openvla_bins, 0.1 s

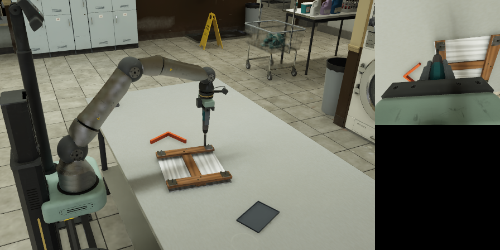R 86 -20 1701, 0 89 45, 24 44 -86, 27. Base. Camera 919, 0 -89 -45

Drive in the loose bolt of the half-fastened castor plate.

128 128 128 128 128 128 39 128 128 128
